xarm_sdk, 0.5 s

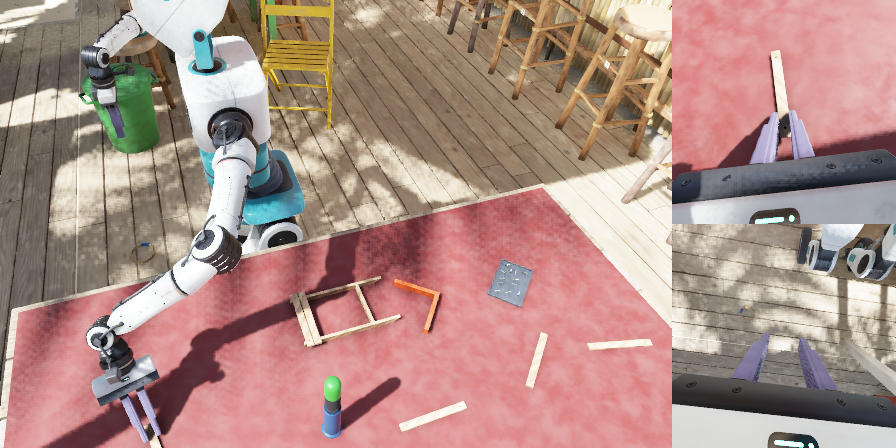R 370 -281 168, 0 0 -100, 1 100 0, 49. L 386 713 18, -12 55 -82, 97 23 1, 17. Base. Camera 151 1284 1186, -23 -66 -72, -95 32 1
right.set_servo_cartesian([370.0, -280.9, 168.3, 179.8, 0.1, 179.7])
right.set_gripper_position(327)
left.set_servo_cartesian([386.3, 713.1, 18.4, 179.3, -34.6, 103.8])
left.set_gripper_position(114)
base.move(0.0, 0.0, 0.0)

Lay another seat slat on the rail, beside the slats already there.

right.set_servo_cartesian([369.7, -281.1, 168.7, 179.8, 0.2, 179.7])
left.set_servo_cartesian([385.6, 660.4, 18.1, 179.6, -34.6, 103.8])
left.set_gripper_position(8)
